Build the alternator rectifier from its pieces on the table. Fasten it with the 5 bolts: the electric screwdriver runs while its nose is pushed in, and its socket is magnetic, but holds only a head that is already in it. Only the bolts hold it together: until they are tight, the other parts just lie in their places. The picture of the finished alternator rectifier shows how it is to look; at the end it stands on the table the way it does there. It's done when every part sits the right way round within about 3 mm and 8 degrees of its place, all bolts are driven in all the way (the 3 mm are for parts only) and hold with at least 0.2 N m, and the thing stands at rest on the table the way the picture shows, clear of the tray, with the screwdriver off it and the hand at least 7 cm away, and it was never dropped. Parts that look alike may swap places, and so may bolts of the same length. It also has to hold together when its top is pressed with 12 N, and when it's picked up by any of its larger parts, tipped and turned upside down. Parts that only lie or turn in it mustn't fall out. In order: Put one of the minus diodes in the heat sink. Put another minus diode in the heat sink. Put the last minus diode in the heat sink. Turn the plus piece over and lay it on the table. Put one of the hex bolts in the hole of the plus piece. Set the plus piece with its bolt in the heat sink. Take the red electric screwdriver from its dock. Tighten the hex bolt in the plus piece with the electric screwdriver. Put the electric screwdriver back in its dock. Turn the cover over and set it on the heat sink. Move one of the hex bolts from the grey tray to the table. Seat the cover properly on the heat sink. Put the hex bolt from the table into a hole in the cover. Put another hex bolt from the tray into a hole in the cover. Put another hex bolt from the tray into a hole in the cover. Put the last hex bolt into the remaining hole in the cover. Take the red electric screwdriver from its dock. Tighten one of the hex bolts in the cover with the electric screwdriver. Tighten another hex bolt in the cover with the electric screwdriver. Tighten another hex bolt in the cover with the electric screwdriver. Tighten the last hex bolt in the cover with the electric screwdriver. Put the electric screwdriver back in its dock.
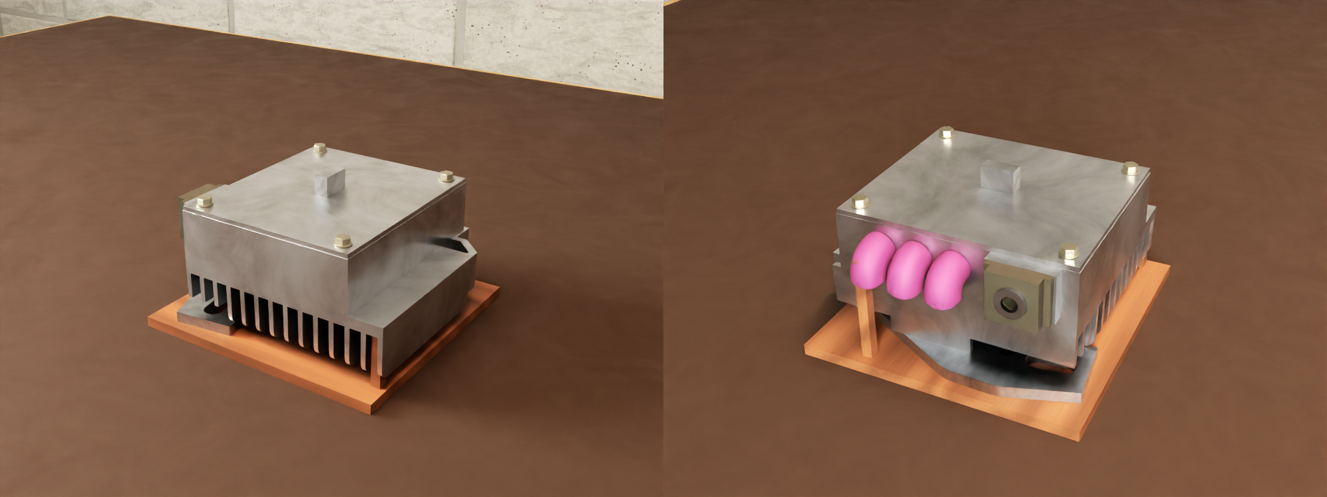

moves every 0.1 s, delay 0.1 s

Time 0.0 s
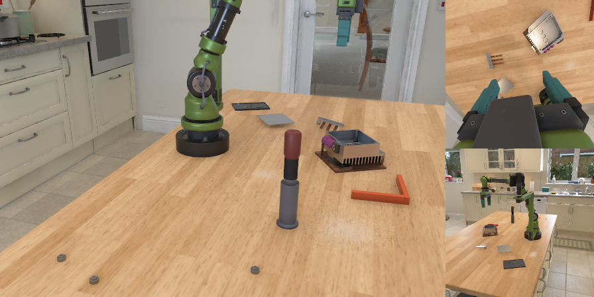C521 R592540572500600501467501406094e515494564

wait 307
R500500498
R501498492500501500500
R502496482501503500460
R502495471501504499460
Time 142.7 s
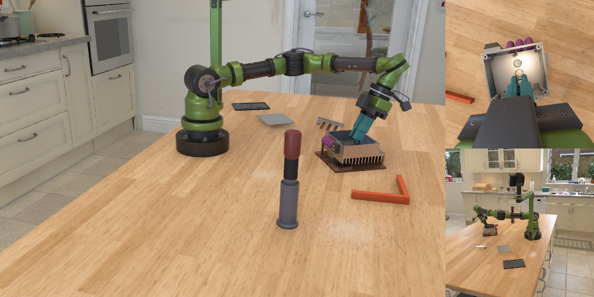C521 R598604538459591493481500598009e558557588

R500504500
R500503499
R500503499
hold
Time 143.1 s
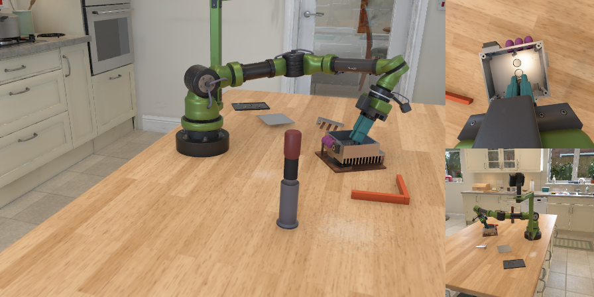C521 R598605538459591493481500598009e559558588

hold
R499503500500500501497
hold
hold
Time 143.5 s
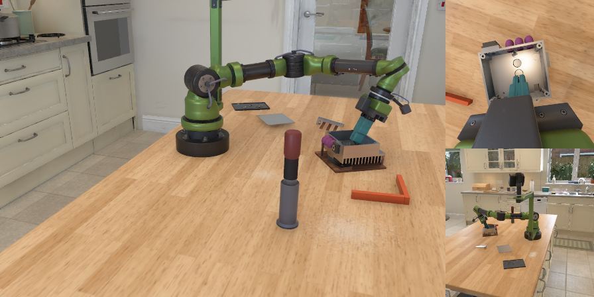C521 R598606538459591493481499598001e559559588

hold
hold
hold
hold
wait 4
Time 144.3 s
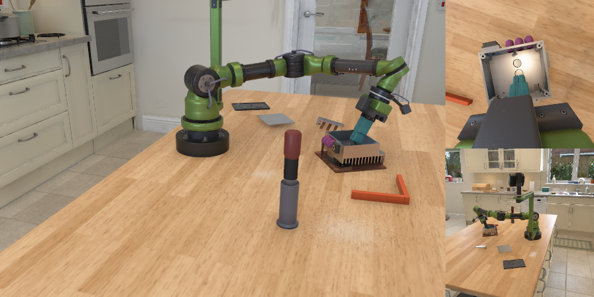C521 R598606538459591493481499598000e559559587

hold
hold
hold
hold
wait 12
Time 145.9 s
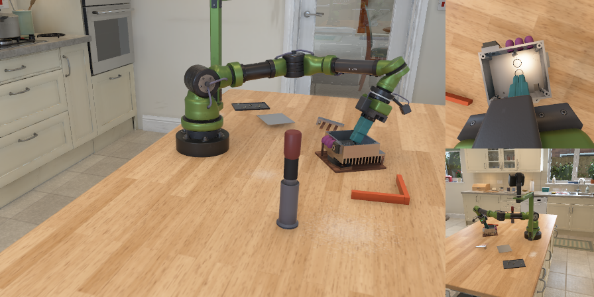C521 R598606538459591493481499598000e559559587

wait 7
R500500500500500500514
hold
hold
hold
hold
hold
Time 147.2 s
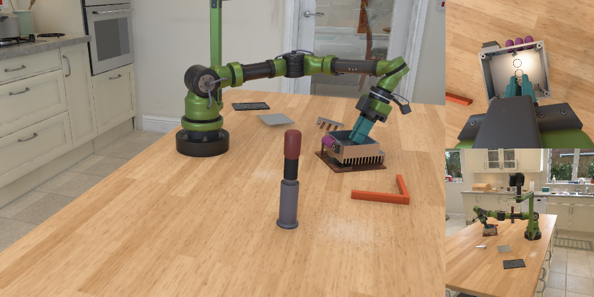C521 R598606538459591493481499598014e559559587

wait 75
R500498500
R500496500
R500491500
R500487500
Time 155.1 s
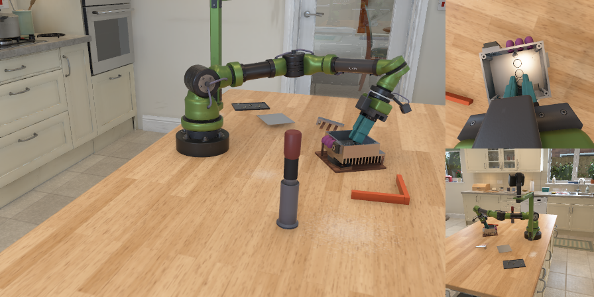C521 R598605537459591493481500598014e559558587

R500485501501498500500
R500485503503496501522
R499487507506491502500
R499489511508486502500
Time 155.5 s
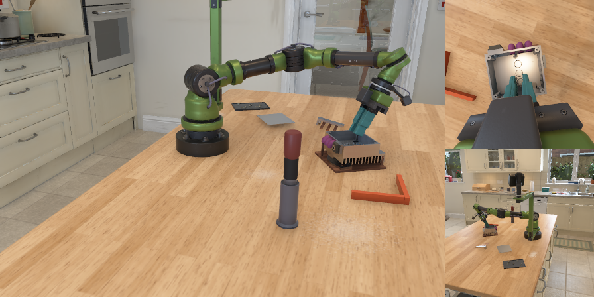C521 R598599538459591493479498598014e558553587

R498493515511481503500
R498495517513478504500
R498497518515477504500
R498497518515477503500
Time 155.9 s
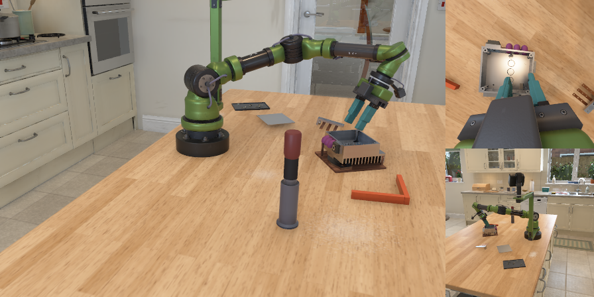C521 R597595544456590496454481587036e556545587

R498498517514477503500
R498498516514477502500
R499499515514477502500e496491501
R499499515514478502500
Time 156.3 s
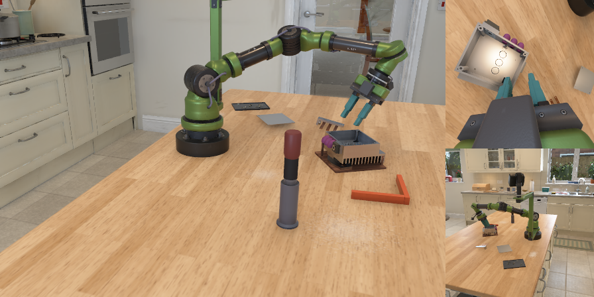C521 R596594552453589499429463560036e554539588

R499499516514478501500
R499498515513478500500
R498499515513477501500
R498499514513477501500
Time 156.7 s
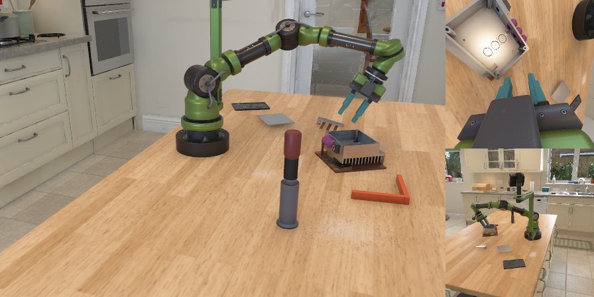C521 R596594557452588501416454529036e552535588

R498499515514477500500
R498500515514477499500
R499500516513477499500
R499501516513476499500e495494503
